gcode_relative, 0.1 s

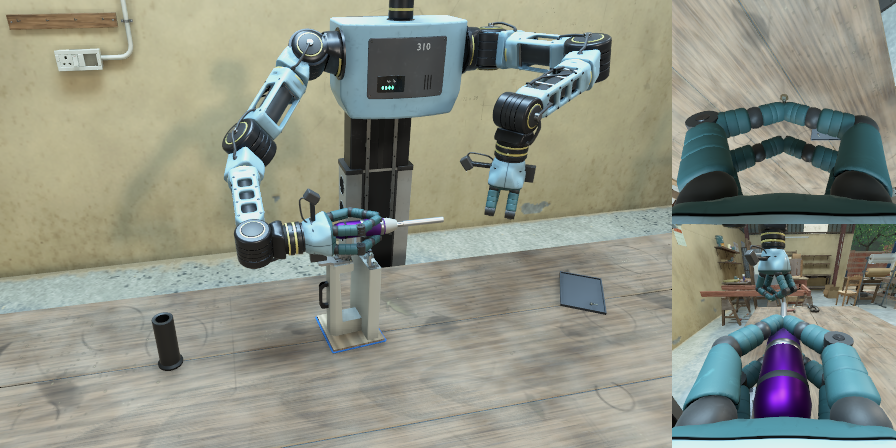R 523 -196 266, 1 100 4, 100 -1 0, 0, tips 20 -7 130, 19 5 131, -19 8 129, -19 -9 129. L 499 77 238, 0 0 -100, -83 56 0, 0, tips 19 4 108, 19 -5 108, -19 -6 108, -19 5 108. Base. Camera 1326 -447 709, -87 19 -46, 22 98 0

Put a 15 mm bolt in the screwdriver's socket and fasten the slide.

T2 G91 G1 X3.0 Y-10.1 Z4.1 A0.0 B0.1 C4.0 S0.0
